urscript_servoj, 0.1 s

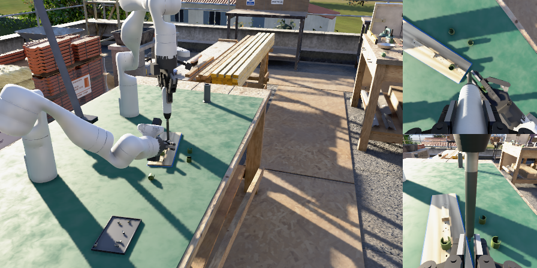R joints -48 74 -56 110 -24 34 127, 468 -134 112, 0 93 -36, 100 1 2, 10. L joints 51 42 12 48 -8 90 -90, 468 -108 293, 0 -1 -100, 73 -68 1, 32. Camera 958 -1223 702, -28 86 -42, 95 31 1
servoj([-0.8331, 1.2954, -0.9762, 1.9211, -0.4163, 0.5886, 2.2165]) # right
rq_move(225) # right
servoj([0.8923, 0.7321, 0.2007, 0.8332, -0.1423, 1.5786, -1.5701]) # left
rq_move(161) # left

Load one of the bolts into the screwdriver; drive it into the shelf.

servoj([-0.8335, 1.2965, -0.9757, 1.9209, -0.4160, 0.5884, 2.2168]) # right
servoj([0.8914, 0.7316, 0.2006, 0.8286, -0.1429, 1.5836, -1.5697]) # left
rq_move(255) # left
